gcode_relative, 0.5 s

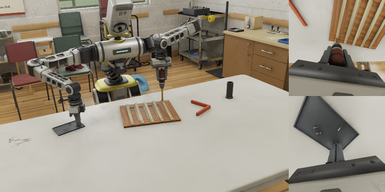R 362 -358 15, 0 0 -100, -91 41 0, 2. L 323 165 169, 0 0 -100, -26 -97 0, 36. Base. Camera 1744 -518 734, -85 34 -39, 39 92 -5

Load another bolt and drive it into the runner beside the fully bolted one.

T1 G91 G1 X0.0 Y0.0 Z0.0 A0.0 B0.0 C0.0 S0.0
T2 G91 G1 X-0.1 Y-0.2 Z-1.2 A0.0 B0.0 C0.0 S0.0
